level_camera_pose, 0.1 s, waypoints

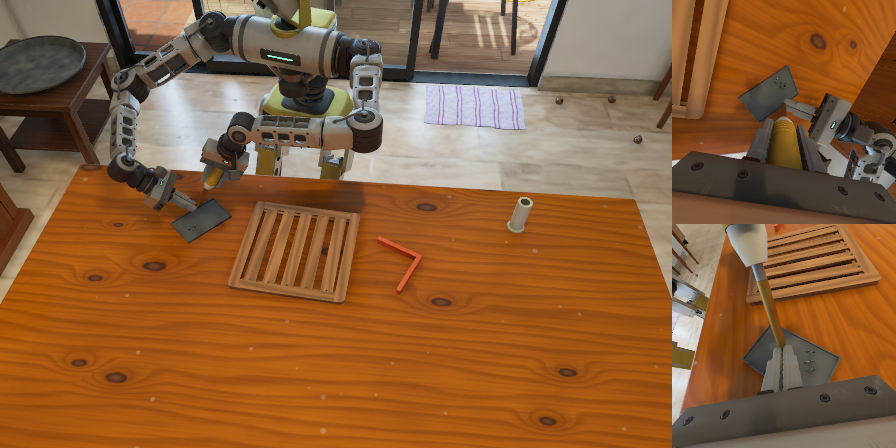R -404 1108 993, 75 66 -6, -7 0 -100, 1. L -327 997 986, -50 86 3, -86 -50 -3, 31. Base. Camera 1171, 0 77 64, 100 0 0
R399777498575566494493500400001 L418749496450586503414450497031 B500500500

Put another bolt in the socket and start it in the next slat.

R400776498577564495493500400000 L419749496450586502414450497021
